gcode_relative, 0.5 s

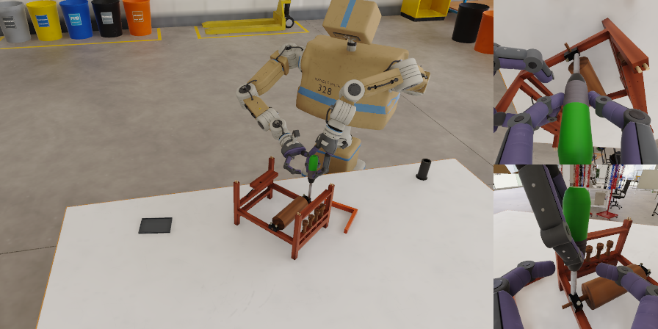R 558 78 196, 54 81 -24, 83 -56 0, 46, tips 0 -31 130, 0 31 131. L 571 98 210, 30 -23 -93, 56 83 -3, 23, tips 0 21 145, 0 -19 145. Base. Camera 1643 503 1006, -70 -44 -56, -54 84 1

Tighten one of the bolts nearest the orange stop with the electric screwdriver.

T1 G91 G1 X14.6 Y26.7 Z-5.5 A-0.2 B0.0 C0.1 S45.8
T2 G91 G1 X0.1 Y0.1 Z-0.1 A0.0 B0.0 C0.0 S8.0
